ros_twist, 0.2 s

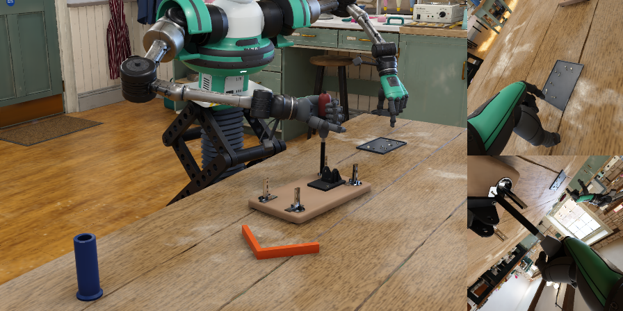R 610 -90 180, 94 35 -7, -35 91 -20, 0, tips 35 64 103, 20 37 69, 5 35 69, -9 31 66, -21 29 65. L 375 366 71, -15 7 -99, -90 39 17, 52, tips 15 -1 124, 15 -92 125, 6 -44 74, -10 -40 66, -21 -39 60. Base. Camera 1634 -1264 594, -75 59 -31, 62 78 -1

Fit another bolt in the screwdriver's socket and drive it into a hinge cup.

right_twist: {linear: {x: -0.001, y: -0.001, z: -0.002}, angular: {x: 0.00, y: 0.00, z: 0.00}}
right_gripper: {position: 0.000}
right_thumb: {thumb_x: 0.000, thumb_y: 0.000, thumb_z: 0.000}
right_index: {index_x: 0.000, index_y: 0.000, index_z: 0.000}
right_middle: {middle_x: 0.000, middle_y: 0.000, middle_z: 0.000}
right_ring: {ring_x: 0.000, ring_y: 0.000, ring_z: 0.000}
right_little: {little_x: 0.000, little_y: 0.000, little_z: 0.000}
left_twist: {linear: {x: 0.000, y: 0.000, z: 0.000}, angular: {x: 0.00, y: 0.00, z: 0.00}}
left_gripper: {position: 0.052}
left_thumb: {thumb_x: 0.000, thumb_y: 0.000, thumb_z: 0.000}
left_index: {index_x: 0.000, index_y: 0.000, index_z: 0.000}
left_middle: {middle_x: 0.000, middle_y: 0.000, middle_z: 0.000}
left_ring: {ring_x: 0.000, ring_y: 0.000, ring_z: 0.000}
left_little: {little_x: 0.000, little_y: 0.000, little_z: 0.000}
cmd_vel: {linear: {x: 0.000, y: 0.000}, angular: {z: 0.00}}
